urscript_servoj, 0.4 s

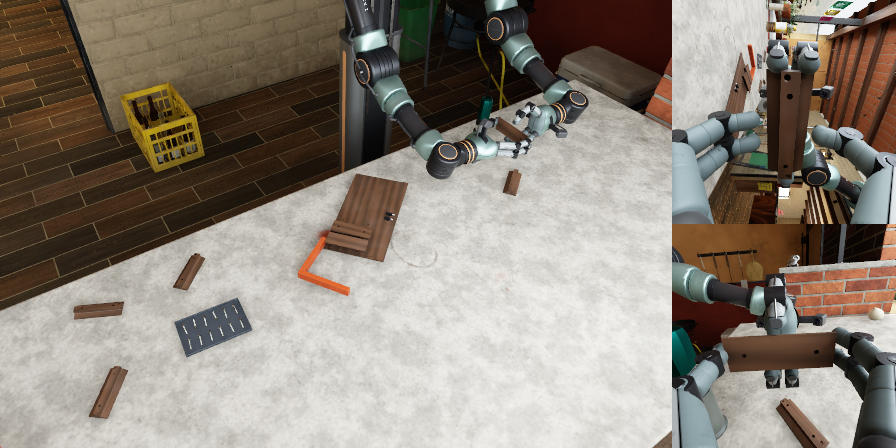R joints 28 1 46 90 -90 -15, 549 -9 182, 1 100 -1, 100 -1 -1, 98, tips 0 -62 145, 12 53 147, -12 53 146. L joints 28 -1 44 89 -89 72, 544 -7 178, 0 -100 0, 0 0 100, 45, tips 0 33 130, 12 -29 131, -12 -29 131. Torso joints 780. Base. Camera 1258 -1000 964, -60 38 -70, 53 85 0
servoj([0.4937, 0.0088, 0.8014, 1.5664, -1.5660, -0.2660]) # right
rq_move(57) # right
set_thumb([0.000, -0.062, 0.145]) # right
set_index([0.012, 0.053, 0.147]) # right
set_middle([-0.012, 0.053, 0.146]) # right
servoj([0.4968, -0.0177, 0.7690, 1.5592, -1.5576, 1.2650]) # left
rq_move(164) # left
set_thumb([0.000, 0.033, 0.130]) # left
set_index([0.012, -0.029, 0.131]) # left
set_middle([-0.012, -0.029, 0.131]) # left
set_torso([0.780])
set_base([0.000, 0.000, 0.0000])

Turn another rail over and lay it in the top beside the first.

rq_move(87) # right
set_thumb([0.000, -0.047, 0.147]) # right
set_index([0.012, 0.043, 0.147]) # right
set_middle([-0.012, 0.042, 0.147]) # right
servoj([0.4968, -0.0118, 0.7681, 1.5633, -1.5620, 1.2641]) # left
rq_move(159) # left
set_thumb([0.000, 0.032, 0.129]) # left
set_index([0.012, -0.032, 0.131]) # left
set_middle([-0.012, -0.032, 0.131]) # left
set_base([0.000, 0.000, -0.0001])
